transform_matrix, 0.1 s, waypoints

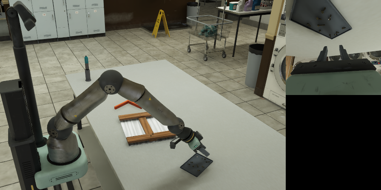R 667 -288 71, 67 -17 -72, 25 97 0, 39. Base. Camera -42 -1151 919, 36 82 -45, 92 -40 0
matrix: -0.698 0.248 0.672 0.667 0.180 0.969 -0.171 -0.288 -0.694 0.001 -0.720 0.071; gripper: 0.039
base: 0.000 0.000 0.000

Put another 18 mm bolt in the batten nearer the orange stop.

matrix: -0.663 0.223 0.715 0.671 0.153 0.975 -0.162 -0.297 -0.733 0.002 -0.681 0.047
